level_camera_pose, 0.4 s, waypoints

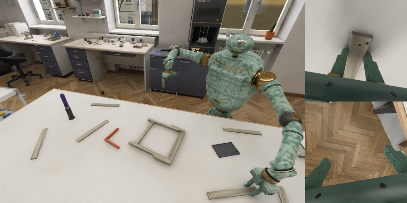R 137 670 1218, 0 100 0, -58 0 -82, 110. L 502 804 343, -34 94 -3, 10 0 -99, 33. Base. Camera 823, 0 58 81, 100 0 0
R534668555500600500442500418110 L625701336466594497510500401033 B500500500

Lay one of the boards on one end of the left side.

R534667554501600500442500419070 L624692340464593500509504401000
